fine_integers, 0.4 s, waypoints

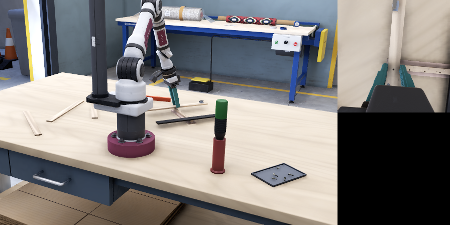R 451 36 40, 19 -17 -97, -65 -76 0, 26. Camera -1171 -719 600, 85 42 -32, 44 -90 2
45088,3638,3965,28432,-10494,3678,2568

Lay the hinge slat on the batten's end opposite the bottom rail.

45112,3632,3792,28428,-10490,3680,0
